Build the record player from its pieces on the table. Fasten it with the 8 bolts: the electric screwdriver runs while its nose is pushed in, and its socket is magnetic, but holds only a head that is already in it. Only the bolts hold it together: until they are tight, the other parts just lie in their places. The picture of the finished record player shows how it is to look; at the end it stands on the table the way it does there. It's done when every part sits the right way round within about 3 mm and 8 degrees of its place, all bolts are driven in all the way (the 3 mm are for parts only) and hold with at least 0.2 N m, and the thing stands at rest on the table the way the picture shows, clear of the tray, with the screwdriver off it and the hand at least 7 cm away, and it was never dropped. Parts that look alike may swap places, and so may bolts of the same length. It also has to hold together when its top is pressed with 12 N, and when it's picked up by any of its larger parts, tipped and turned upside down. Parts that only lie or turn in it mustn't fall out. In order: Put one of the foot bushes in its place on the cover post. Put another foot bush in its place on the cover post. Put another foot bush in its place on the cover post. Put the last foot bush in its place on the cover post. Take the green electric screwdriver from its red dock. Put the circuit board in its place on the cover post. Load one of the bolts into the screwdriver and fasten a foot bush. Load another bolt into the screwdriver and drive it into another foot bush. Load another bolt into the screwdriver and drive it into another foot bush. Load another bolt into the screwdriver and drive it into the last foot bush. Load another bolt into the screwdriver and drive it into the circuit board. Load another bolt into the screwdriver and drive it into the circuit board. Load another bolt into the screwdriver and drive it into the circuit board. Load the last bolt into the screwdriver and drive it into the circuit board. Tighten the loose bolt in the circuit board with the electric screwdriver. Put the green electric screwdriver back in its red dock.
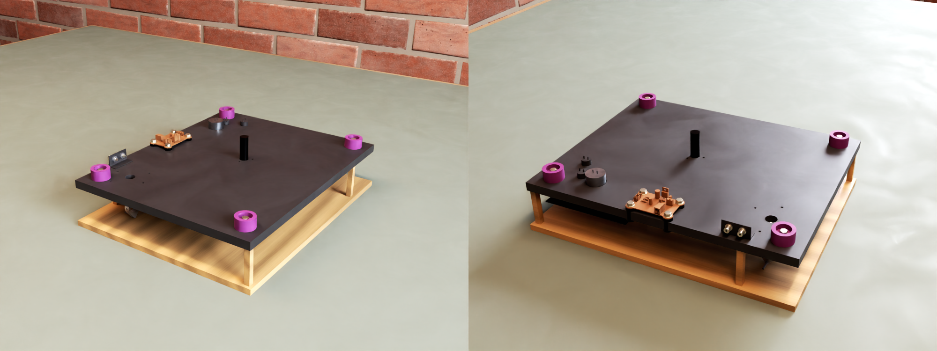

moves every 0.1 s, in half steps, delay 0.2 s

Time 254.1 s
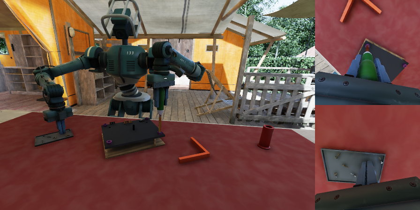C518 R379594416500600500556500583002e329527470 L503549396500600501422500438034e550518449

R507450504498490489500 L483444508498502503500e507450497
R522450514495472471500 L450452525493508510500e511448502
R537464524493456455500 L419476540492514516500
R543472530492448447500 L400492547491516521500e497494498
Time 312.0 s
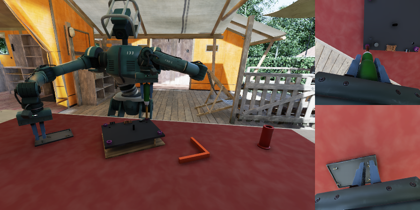C518 R370588393501600500422500438012e339525461 L485551435500600501403500477034e555518453

hold
hold
hold
hold
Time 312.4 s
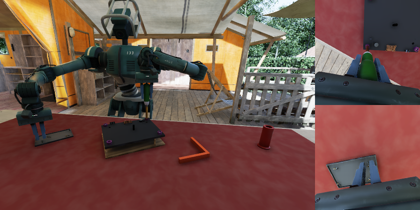C518 R370588393501600500422500438012e339525461 L485551435500600501403500477034e555518454

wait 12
R500500500500500500503
R500504500
R500508500500502500500
R500512500500502500496
R499512502500502500500
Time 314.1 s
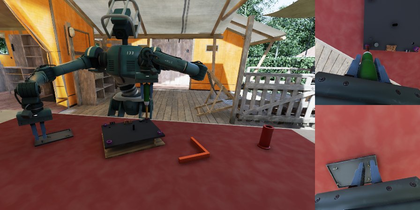C518 R370589393501600500421500438015e339526461 L485551435500600501403500477034e555518454

R499512502500502500500
R497512501
R498514499
R501514498
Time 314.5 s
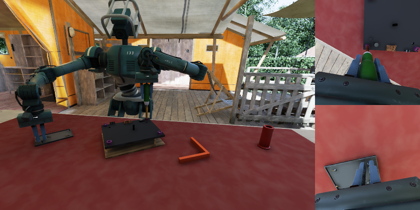C518 R370591393501600499421500439011e339527461 L485551435500600501403500477034e555518454

R501512498
R500508500
R500506500
R500506500
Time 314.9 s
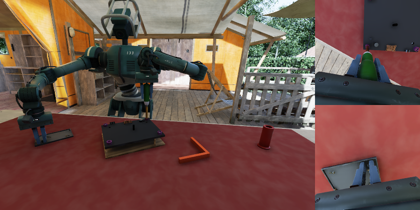C518 R370594393501600499421500439011e339528461 L485551435500600501403500477034e555518454

R500506500
R500500500 L500508500
hold
hold
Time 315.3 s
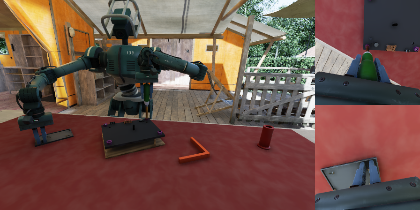C518 R370594393501600499421500439011e339528461 L485551435500600501403500477034e555518454

hold
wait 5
R501500498500500500489
hold
hold
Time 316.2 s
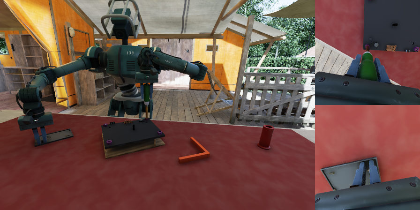C518 R370594393501600499421500439007e339528461 L485551435500600501403500477034e555518454

hold
hold
R500502500
hold
hold
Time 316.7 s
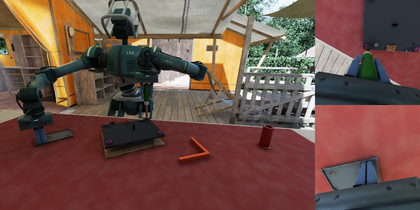C518 R370594393501600499421500439002e339528461 L485551435500600501403500477034e555518454

hold
hold
hold
hold
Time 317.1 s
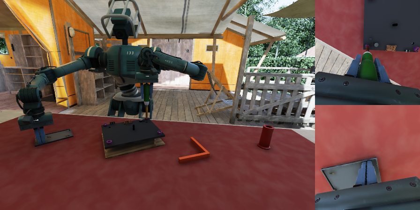C518 R370594393501600499421500439002e339528461 L485551435500600501403500477034e555518454

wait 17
L500504500
L502496501
L502492501e504484500
L502494501
Le503484499
L499494502
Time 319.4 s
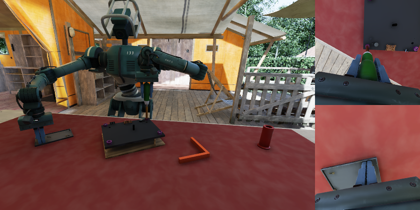C518 R370594393501600500421500439002e339528461 L485550435499600501403499477034e555516454

hold
L499494502
L500494500
L500494500e500490500
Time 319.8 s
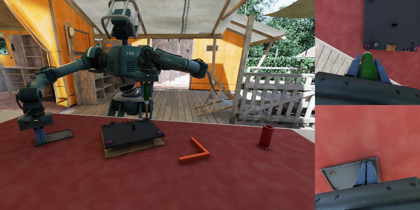C518 R370594393501600499421500439002e339528461 L485550435500600500403500477034e555515454

L500494500
hold
hold
hold
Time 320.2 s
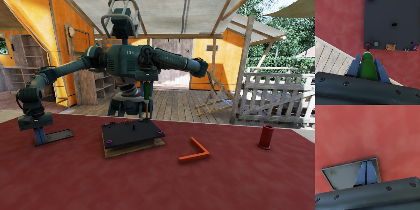C518 R370594393501600499421500439002e340528461 L485549435500600501403500477034e555513454

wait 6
R500492500500502500500 L498490499
R502466504501506498500 L494468498e495476492
R510446511506518494500e489482502 L478450498498500506500e491460485
R520454527513542487500 L443458499495500516500
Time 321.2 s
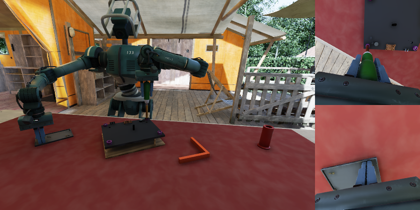C518 R370593393501600500420500440002e339526462 L485548435500600501403500477034e555512453

R528476545520564480500 L410476499494500524500
R531486548520574477500 L394488498493500529500
R534492551522576476500 L388496499494500532500
R536490547522574476500 L387500498493500533500
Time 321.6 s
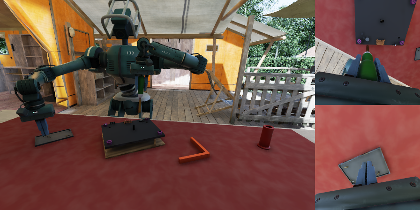C518 R375585400512599507405514471002e335527465 L472540434487599498404487477034e548509446

R536488544526572479500e474510533 L388500496491500532500
R536488547530572479500 L387498498491500532500
R535488549536572481500 L385496497493500533500
R533486548541568481500 L385500497493500533500
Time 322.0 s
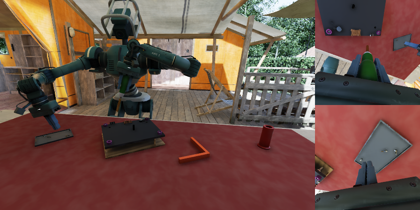C518 R382582410533594512408529526002e330530471 L448540434466594492409465478034e537513439

R534486546544566483500 L391508496493500529500
R536486547546564484500 L409520493493498522500
R534486546547562483500e478504534 L430530490496500514500
R531488541543556485500 L458530492499500509500
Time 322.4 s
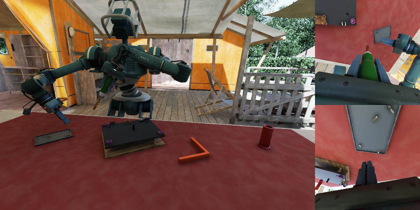C518 R389580420552584517437524573002e326533478 L425541433447584488418446481034e524520434

R526490533538548486500 L478522493
R518490524525536490500 L494512498
R509494515516522494500
L500500500
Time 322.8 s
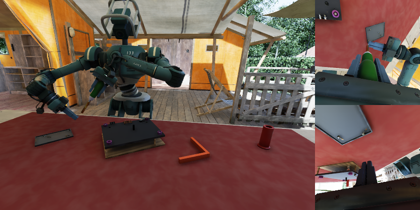C518 R395577428567572517471504596002e322533484 L417547432443581487421442481034e520524434

R502500501503502499500
hold
hold
hold
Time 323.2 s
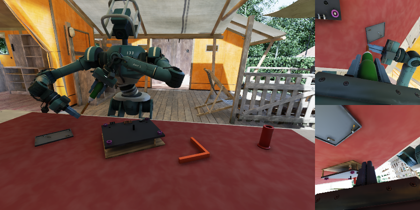C518 R396577429569570516478500597002e322533485 L417547432443581487421442481034e520524434

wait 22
L498500506
L496500509
L495502508
R500498500 L495504504
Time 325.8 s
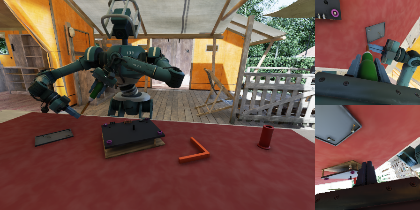C518 R396577429569570516477500597002e322533485 L417547433443581487421442481034e520524434

L494506501
L494506501
L497504501
hold
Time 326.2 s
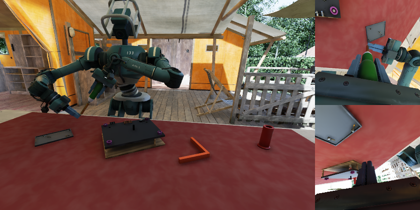C518 R396577429569570516477500597002e322533485 L416549433443581487421441481034e519525434

hold
L500500500
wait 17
L496504500
L489512498
L488516497
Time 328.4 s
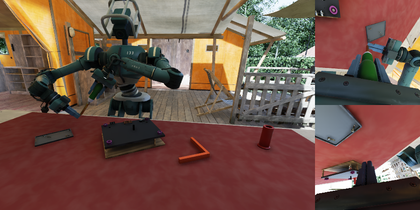C518 R396577429569571516477500597002e322533485 L415549433443581487421441481034e519525434

hold
L496508500
hold
L500502500
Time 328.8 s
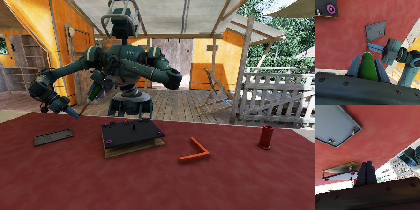C518 R395577429568571516478499597000e322533485 L414551433443581487421441481034e518526434

L504494500
L506492502
hold
L502498501
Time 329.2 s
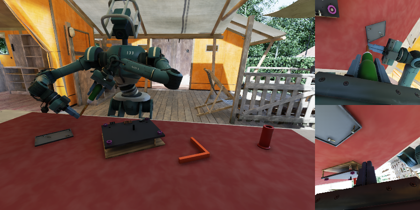C518 R396577429569571516477500597001e322533485 L415550433443581487421441481034e518526434

hold
hold
hold
hold
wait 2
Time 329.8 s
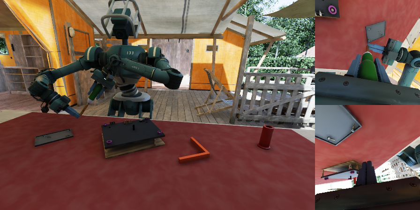C518 R396577429569570516477500597001e322533485 L415550433443581487421441481034e519526434

hold
hold
hold
hold
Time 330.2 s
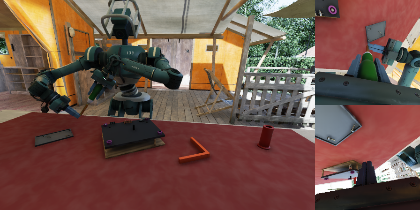C518 R396577429569570516477500597001e322533485 L415550433443581487421441481034e519526434

hold
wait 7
R500500500500500500514
R500500500500500500510
hold
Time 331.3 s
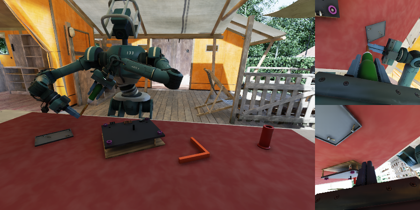C518 R396577429569570516477500597006e322533485 L415550433443581487421441481034e519526434

hold
hold
hold
hold
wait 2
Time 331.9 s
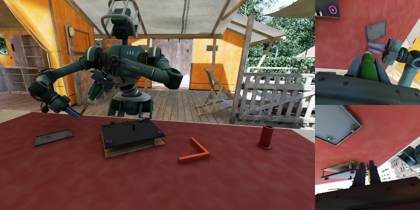C518 R396577429569570516477500597012e322533485 L415550433443581487421442481034e518526434

hold
hold
hold
hold
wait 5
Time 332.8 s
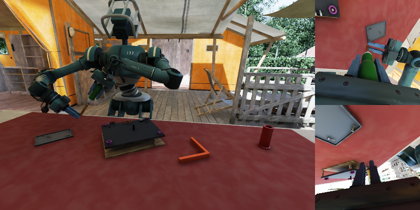C518 R396577429569570516477500597012e322533485 L415550433443581487421442481034e518526434

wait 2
R488492497494494501500 L512484500
R472478489487486501500 L526466500499502497500
R466482483473470504500 L539460477499506490500
R474498481461452506504 L545470446499512483500
R481512481452440507500 L549480420501516477500
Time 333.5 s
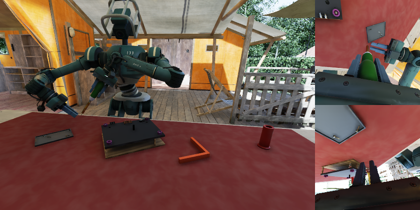C518 R391574427566573516467509594012e321531485 L420545432445583488419444483034e521522434

R483514479450436508497 L552484412500516474500
R483514479450434508500 L550486411500516474500
R481512478450434508500 L548490412499516476500
R481512478454434508500 L546492411499518476500
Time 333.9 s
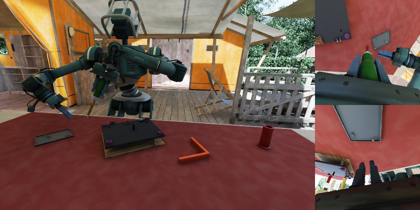C518 R388576423555582516430534562012e324532481 L430541414460591494409459492034e522515433

R480512480459432509500e506490483 L547490413500518474500
R480512480463430509500 L549490413499518473500
R481510481465428510500 L551490414499516473500
R483510479465426510500 L552492409499516473500
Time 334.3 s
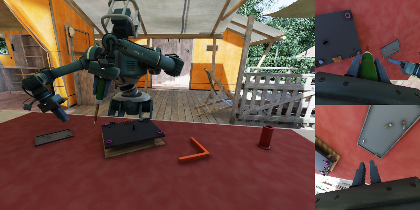C518 R383579418542590513409541509012e325530477 L440540396477597499403477505034e516508431

R483512479466426512500 L550492408499518476500
R483512479470426514500 L542502420498516477500
R481512478472424513500 L535512435499512480500
R481512478477422514500 L523522458497508486500
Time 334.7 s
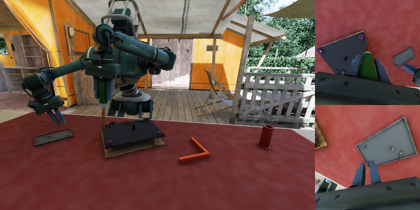C518 R380581414528596509417529453012e328530474 L450539378494600501402494517034e505502429

R481512478481422514500 L511524479
R481510478483420515500e512486482 L503520492
R480508480485422516500
R481510481486426515500
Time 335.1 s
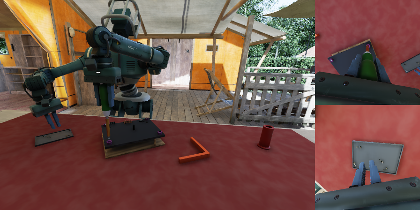C518 R376584409513599507454512412012e330528470 L453543372500600500402500520034e501502429

R483510482489434514500 L499498502
R488516485491452511500
R494522491494474506500 L500498500501500498500
R497518498496490502500
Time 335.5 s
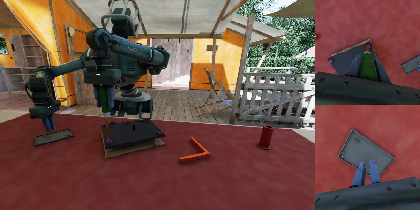C518 R373586405501600501498501400012e332527468 L453544372500600500402500520034e501502429

hold
R500502500
hold
hold
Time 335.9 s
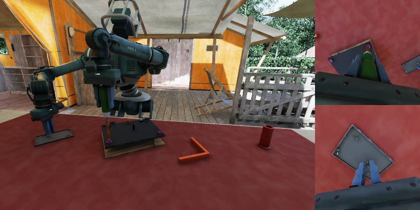C518 R372588405500600500503500400012e332528468 L453544372501600501402501520034e500502429

hold
hold
hold
hold
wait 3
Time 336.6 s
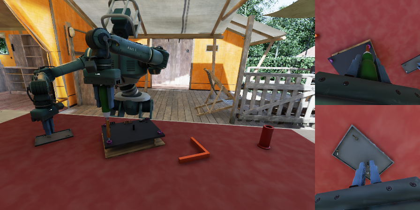C518 R372588405500600500502500400012e332528468 L453544372501600501402501520034e500502429

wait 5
L501500503
L498502506
L495506508
L495506508
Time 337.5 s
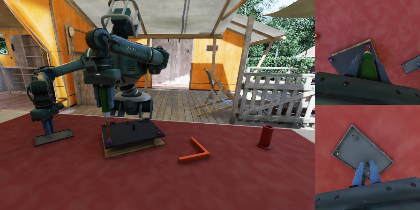C518 R372588405500600500502500400012e332528468 L453544373501600501402501520034e501502429

L496506509
L498506506
L499508502
L500506500
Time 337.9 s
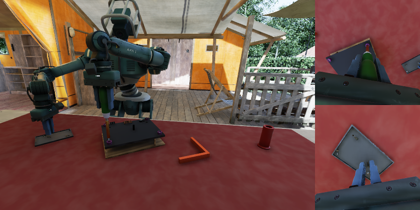C518 R372588405500600500502500400012e332528468 L452546374501600501402501520034e502503429

L500504500
L500502500
L500504500
L500506500
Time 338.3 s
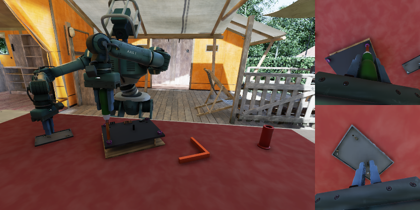C518 R372588405500600500502500400012e332528468 L452547374501600501402500520034e502504429

L501506498
L501506498
L500506500e504496500
L499506502
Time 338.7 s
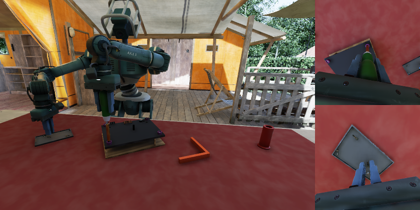C518 R372588405500600500502500400012e332528468 L452549374501600501402501520034e502505429

L500498500
hold
hold
hold
